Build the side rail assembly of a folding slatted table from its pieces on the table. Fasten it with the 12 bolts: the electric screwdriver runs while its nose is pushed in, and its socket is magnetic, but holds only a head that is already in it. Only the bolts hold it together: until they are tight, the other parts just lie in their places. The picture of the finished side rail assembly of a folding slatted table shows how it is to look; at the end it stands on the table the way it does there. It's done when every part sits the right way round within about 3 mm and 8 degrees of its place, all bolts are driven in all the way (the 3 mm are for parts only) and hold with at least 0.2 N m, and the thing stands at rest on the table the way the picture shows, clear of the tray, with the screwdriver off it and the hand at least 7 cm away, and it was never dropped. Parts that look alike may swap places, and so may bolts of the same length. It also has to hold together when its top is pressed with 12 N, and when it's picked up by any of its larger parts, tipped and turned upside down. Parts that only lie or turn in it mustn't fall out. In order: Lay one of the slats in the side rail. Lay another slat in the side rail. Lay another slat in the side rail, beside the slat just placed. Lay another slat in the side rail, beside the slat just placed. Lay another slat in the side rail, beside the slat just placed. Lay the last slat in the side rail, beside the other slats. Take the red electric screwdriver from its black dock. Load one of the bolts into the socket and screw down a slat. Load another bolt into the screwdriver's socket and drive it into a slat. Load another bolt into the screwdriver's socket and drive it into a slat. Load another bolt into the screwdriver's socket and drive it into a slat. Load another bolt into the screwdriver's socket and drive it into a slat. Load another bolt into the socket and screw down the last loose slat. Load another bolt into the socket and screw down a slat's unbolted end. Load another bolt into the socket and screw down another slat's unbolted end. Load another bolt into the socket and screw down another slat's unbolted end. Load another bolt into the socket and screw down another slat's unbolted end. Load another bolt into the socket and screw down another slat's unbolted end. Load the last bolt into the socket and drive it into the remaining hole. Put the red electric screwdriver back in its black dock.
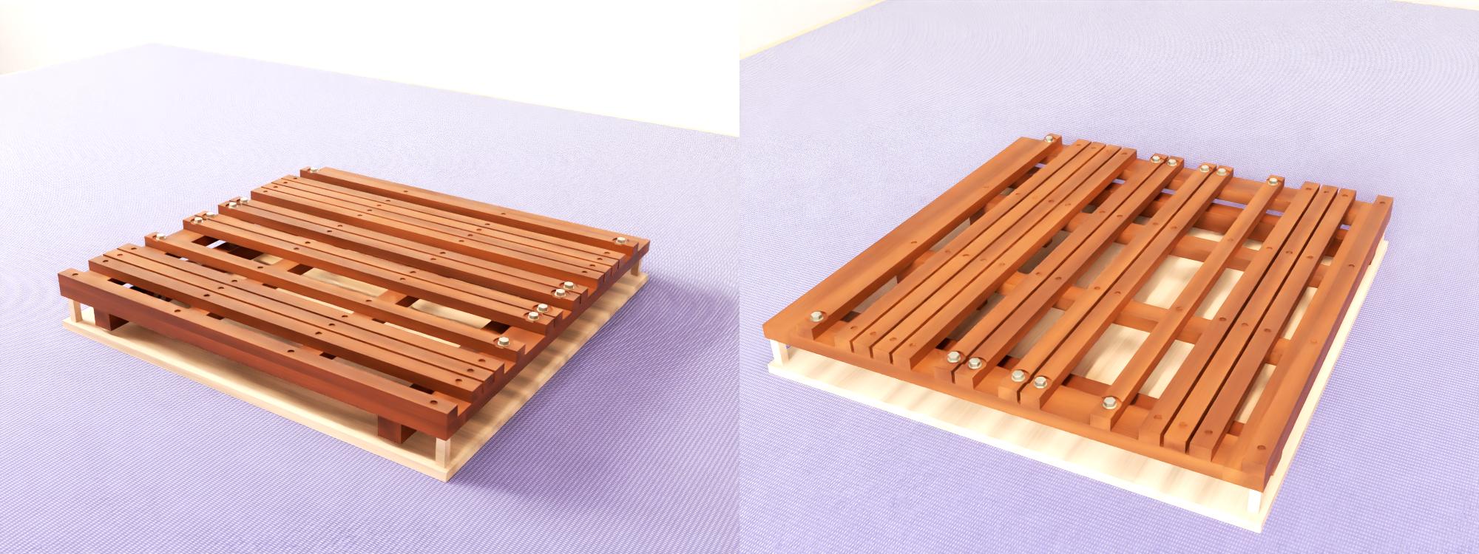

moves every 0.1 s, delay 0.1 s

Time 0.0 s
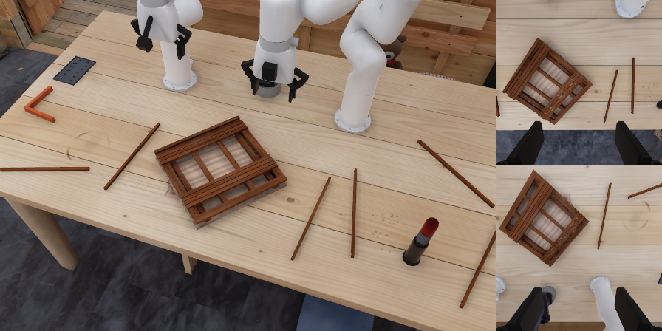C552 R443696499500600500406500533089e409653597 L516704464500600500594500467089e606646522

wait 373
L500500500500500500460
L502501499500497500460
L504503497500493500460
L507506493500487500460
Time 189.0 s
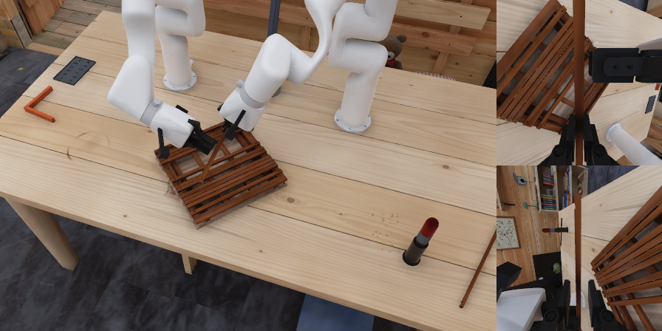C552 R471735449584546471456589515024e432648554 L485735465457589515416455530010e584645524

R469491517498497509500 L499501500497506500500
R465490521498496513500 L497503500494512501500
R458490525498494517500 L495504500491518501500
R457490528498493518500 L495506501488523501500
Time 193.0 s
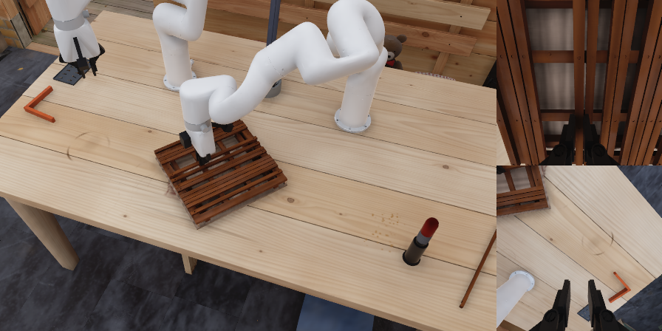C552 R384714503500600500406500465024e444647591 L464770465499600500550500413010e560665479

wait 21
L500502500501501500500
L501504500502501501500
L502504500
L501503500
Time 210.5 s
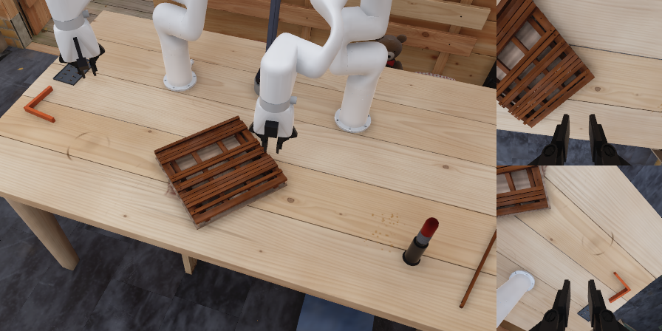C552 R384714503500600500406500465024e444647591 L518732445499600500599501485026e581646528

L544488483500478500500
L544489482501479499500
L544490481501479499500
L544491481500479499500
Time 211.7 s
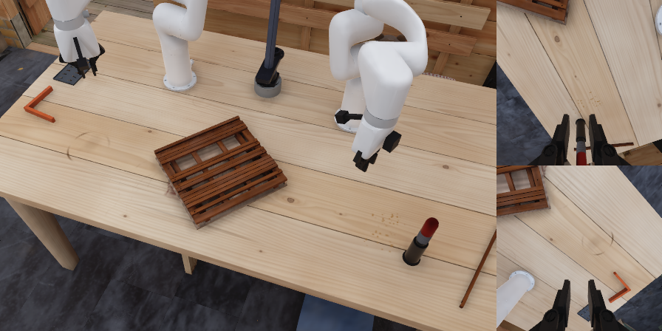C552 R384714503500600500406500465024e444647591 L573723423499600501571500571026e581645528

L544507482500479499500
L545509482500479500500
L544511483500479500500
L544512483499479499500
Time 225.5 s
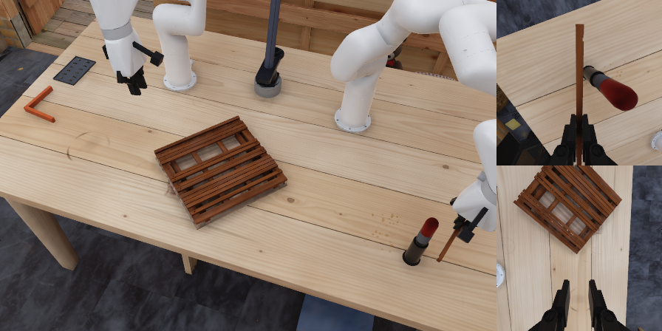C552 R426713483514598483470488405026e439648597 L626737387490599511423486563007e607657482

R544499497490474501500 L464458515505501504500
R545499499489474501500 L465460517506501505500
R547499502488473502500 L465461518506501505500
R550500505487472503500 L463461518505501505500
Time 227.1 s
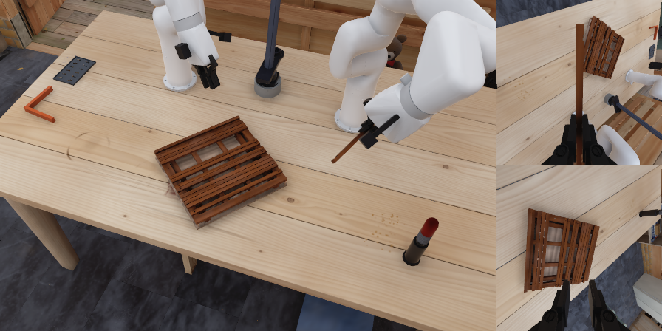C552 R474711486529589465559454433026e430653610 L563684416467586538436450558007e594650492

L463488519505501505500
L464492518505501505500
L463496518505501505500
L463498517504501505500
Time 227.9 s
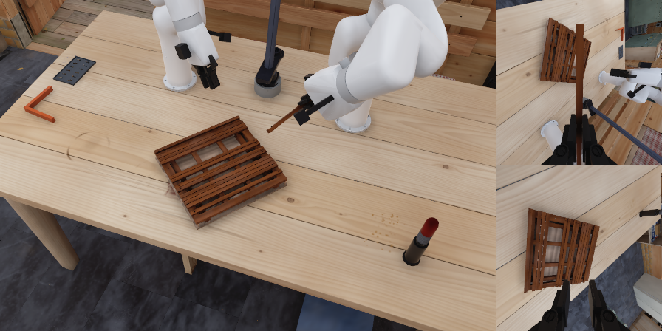C552 R474712486529589465558454433026e430653610 L531680432457575551446434552007e589648497

L462509517504501506500
L464512516505500505500
L464514516504500505500
L463517517504500505500
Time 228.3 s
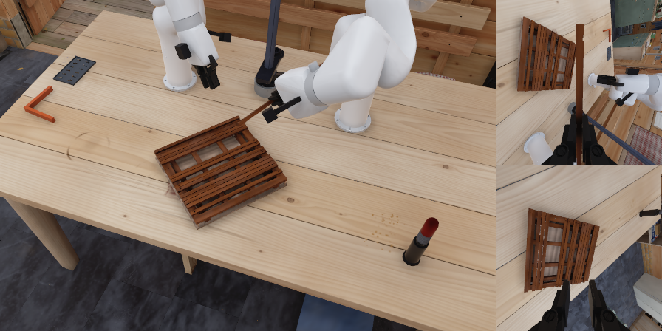C552 R474712486529589465558454433026e430653610 L515683439452568556452426548007e587648499

L462520518504501505500
L463522518504500505500
L464523518504500506500
L463525517504500506500e498502493
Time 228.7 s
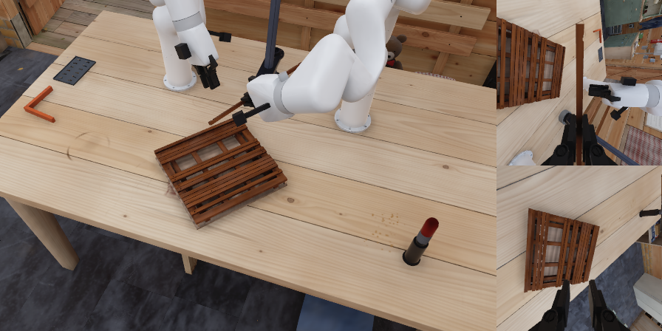C552 R474712486529589465558454433026e430653610 L498691447449560561458420544007e585648499

L462527517504500505500
L463529517504500505500
L466529516503500505500
L468529514503500505500
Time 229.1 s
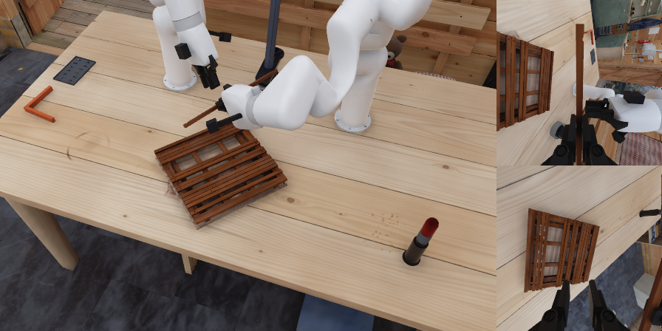C552 R474712486529589465558454433026e430653610 L482703454445552565465415539007e583650494

L471527514503500504500
L473526517
L477520519500499501500
L481516520
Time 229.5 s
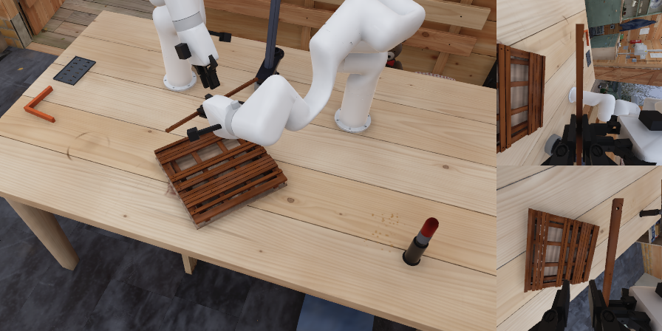C552 R474712486529589465558454433026e430653610 L469715461443546568470411535007e579653488

L487512515
L494505508
L498501502
hold
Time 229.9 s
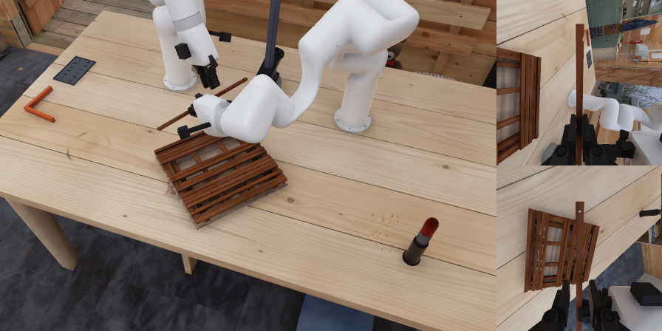C552 R474712486529589465558454433026e430653610 L463720467442546568470411535007e577654488

L500500500
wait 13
R500501500500500500494
R501505498
R503510496
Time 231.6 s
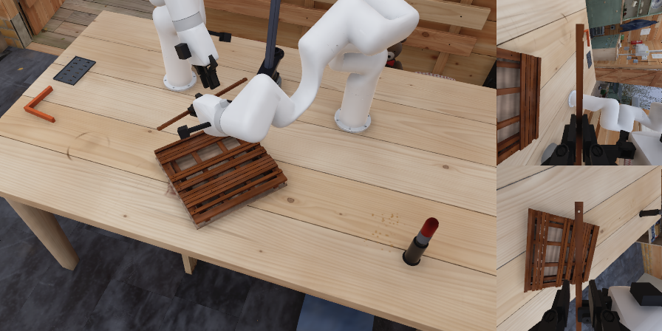C552 R474712486529589465558454433025e430653610 L463720467442546567470411535007e577654488

R504514494
R504513494
R503511496
R503505497
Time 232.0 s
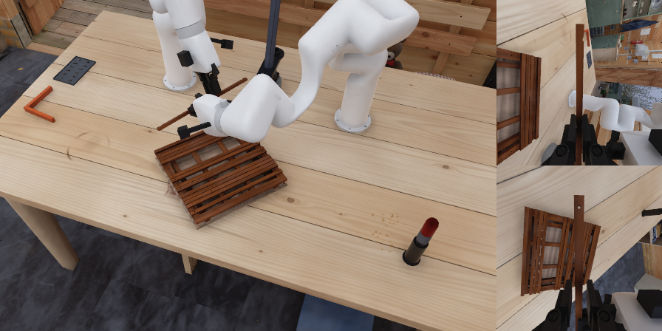C552 R475717484529589465559455433020e430652606 L463720467442546567470411535007e577654488

R501503499
hold
hold
R500500500500500500480
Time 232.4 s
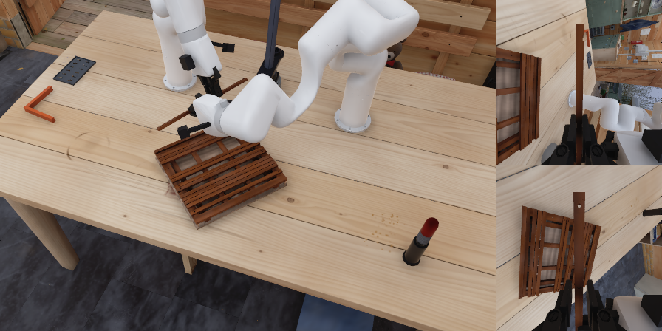C552 R476718483529589465559454433020e431651605 L463720467442546567470411535007e577654488

hold
hold
hold
hold
hold
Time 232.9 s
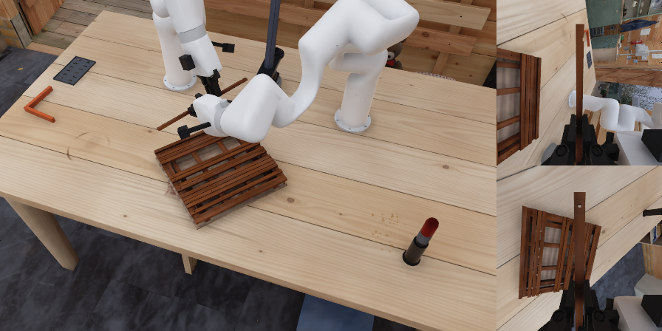C552 R476718483529589465558455433011e431651605 L463720467442546567470411535007e577654488

hold
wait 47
L500500500500500500517
hold
hold
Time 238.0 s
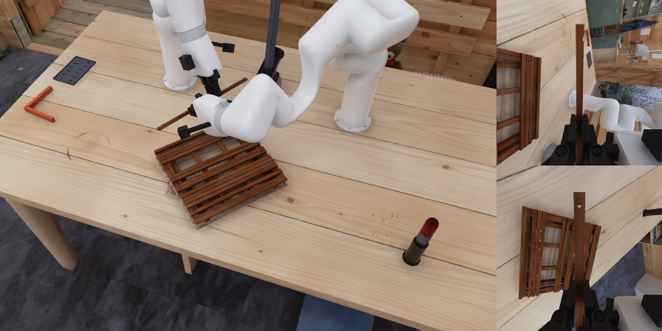C552 R476718483529589465558455433011e431651605 L463720467442546567470411535007e577653488

hold
L500500500
hold
hold
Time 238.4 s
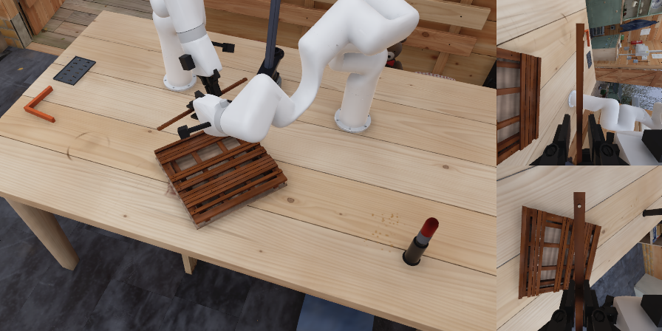C552 R476718483529589465559455433011e431651605 L463720467442546567470411535024e577653488

L503498497
L506495493
L513490485
L519487480
R499501500499498501500 L525485477499499498500
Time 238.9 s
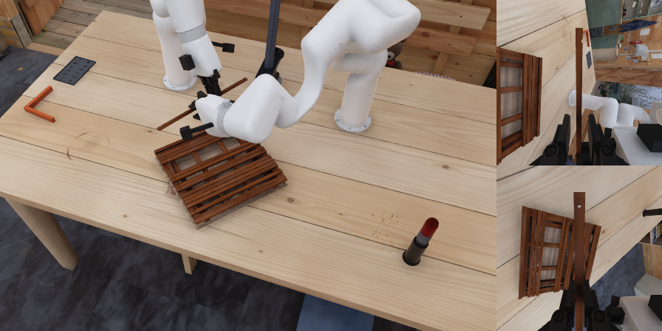C552 R476718483529589465559455433011e431651605 L465718466442546567470411535024e578653488

R498503500499495503500 L528484479498499495532
R497507499498489505500 L533482481497499493500
R496510498497483508500 L540484480496499492500
R495514498496477511500 L545484477495498491500
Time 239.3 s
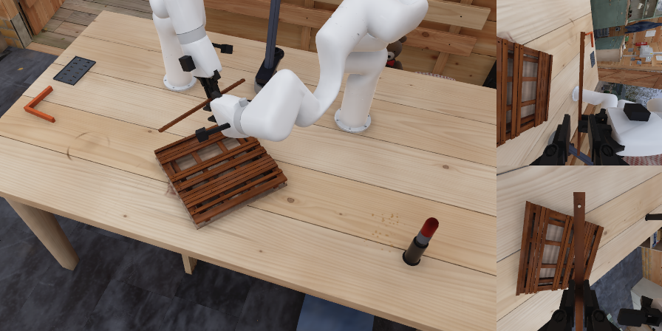C552 R475720483528590466566456439011e430651604 L478711456444552565464414537024e582651492

R495515497496473512500 L545485478495498491500
R494517496496471513500 L545485477495498491500
R494518497496470513500e494495483 L545487477495498490500
R494518497496470512500 L544489478495498490500
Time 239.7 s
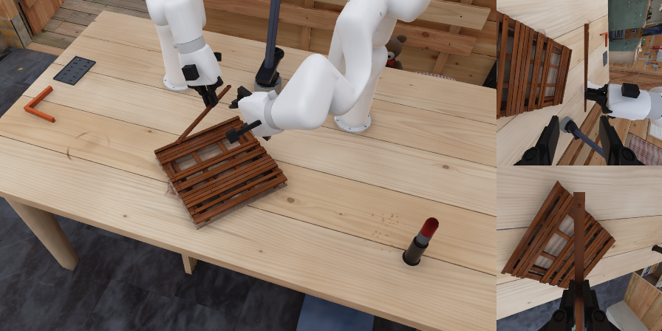C552 R473726482525593471590467472011e429649598 L498704446449563558452423542057e585648499

R493518496497470511500 L544492477495498491500
R493518496497470511500 L544495475494497491500
R493518496497470510500 L543498476494497490500
R494518496498470510500 L544499477495497490500
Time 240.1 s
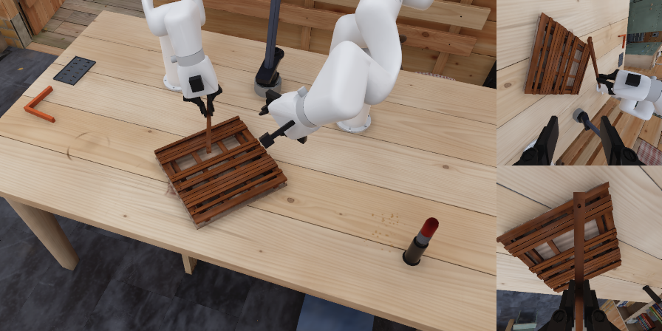C552 R470734480520595477597484517011e427647591 L517700436455574550440434545056e587647501

R494518496498470510500 L545500477495497491500
R494519497498469509500 L545502477494497491500
R494520498499469509500 L542502478494497491500
R494521497499469509500 L544505476494497491500
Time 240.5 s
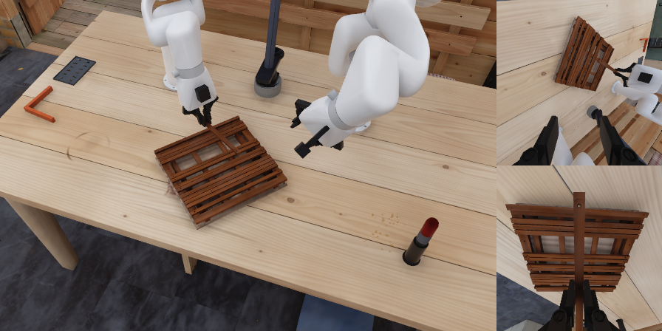C552 R467742478516597482581498559011e429645583 L536700426464583542430446547056e589647501

R494520496499469508500 L544508475494497492500
R493521497500469507500 L545510476493496492500
R495519497501469506500 L544510478493496492500
R495520497501468507500 L543512479493496492500
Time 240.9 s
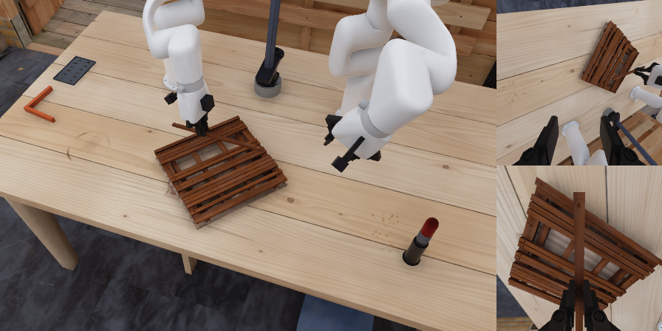C552 R465751477511599488544506589011e431645575 L555703416472591532421460547056e591648499

R494521496501468506500 L545516477493496492500
R494522497501469505500 L545518477493496492500
R493522497502469505500 L545519478493496492500
R494521498502470505500 L545520477493495492500
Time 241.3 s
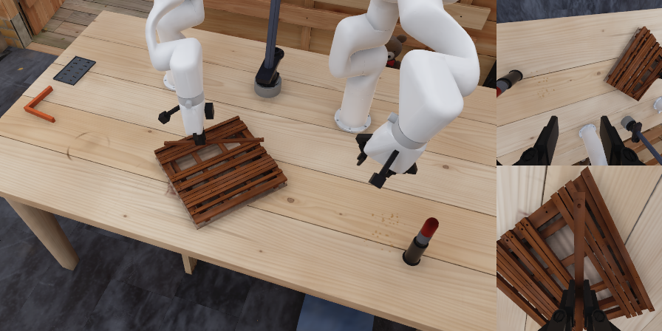C552 R462760476506600494497507600011e436645566 L574709406481596521415473545056e592648499

R495519497502471504500 L546523476492495492500
R495515497502477503500 L544526477492496492500
R496511499502484502500 L545527478492496493500
R498506500501491501500 L539526481493496494500
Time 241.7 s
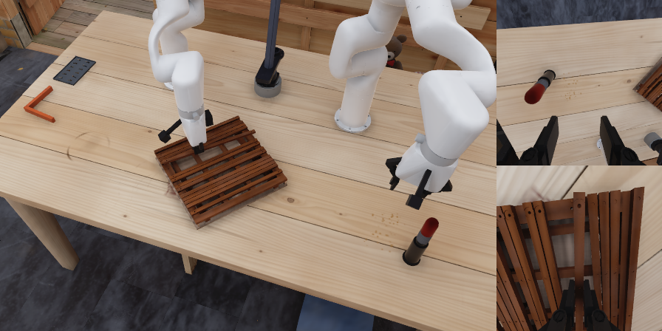C552 R460769474502600499457502590011e441647558 L594719396491599510410488541056e595649496

R500502499 L535525482493496494500e510503493
L524520486495498495500
L515511491496499497500
L506505495
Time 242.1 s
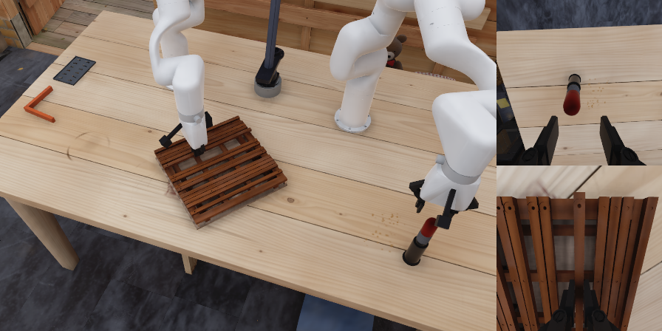C552 R459770474501600500450500587011e441647557 L610729389499600502407499537056e599650493

hold
hold
hold
L499500500
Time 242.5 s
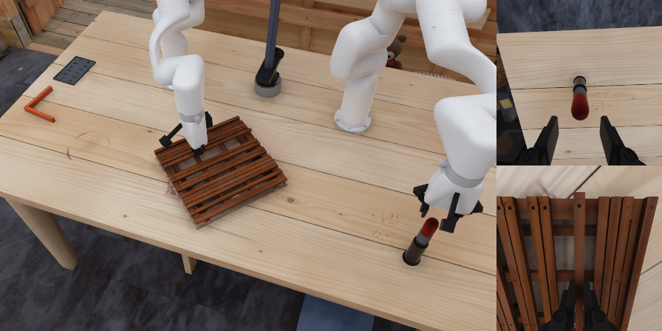C552 R459770474501600500450500587011e441647557 L611730388500600500407500537056e599650493

hold
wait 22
R500501500
R500503500
R500506500500500501500
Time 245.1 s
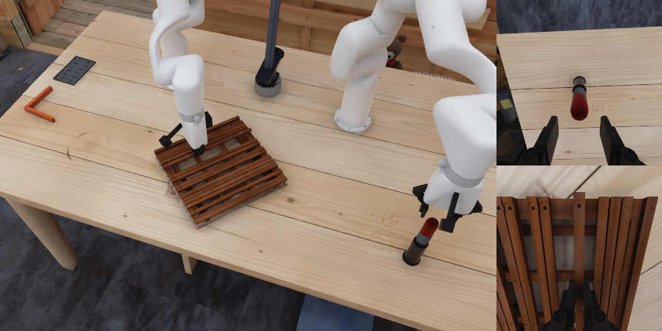C552 R459770474501600500450501587011e441647557 L611730388500600500407500537056e599650493

R500506500501500501500
R500505500
R500504500
hold
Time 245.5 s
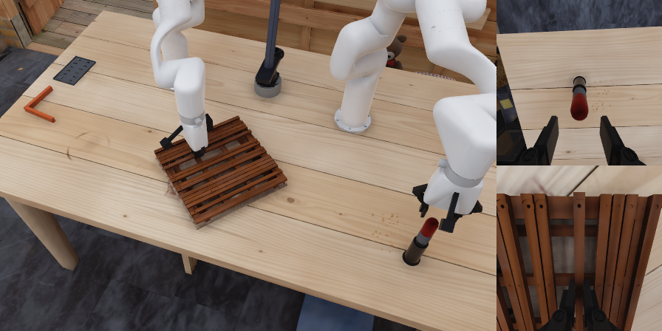C552 R459772474500600501450499587011e442648555 L611730388500600500407500537056e599650493

R500502501
hold
R500501500
hold
hold
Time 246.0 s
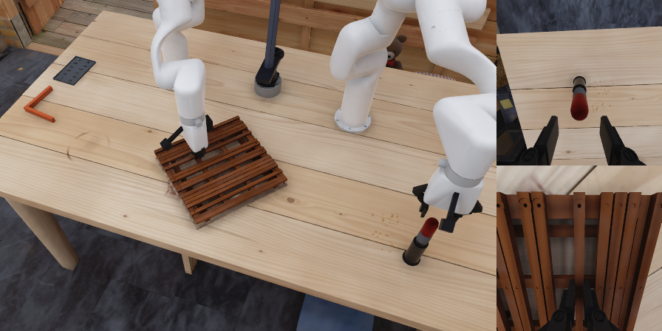C552 R459774474500600501450499587011e443648554 L611730388500600500407500537056e599650493

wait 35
R500500500500500500514
R500500500500500500506
hold
hold
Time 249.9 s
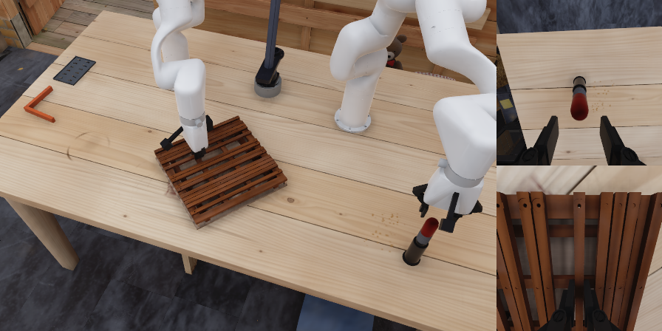C552 R459774474500600501450499587015e443648554 L611730388500600500407500537056e599650493

hold
R500494500
R499486501
R492484500500501500500
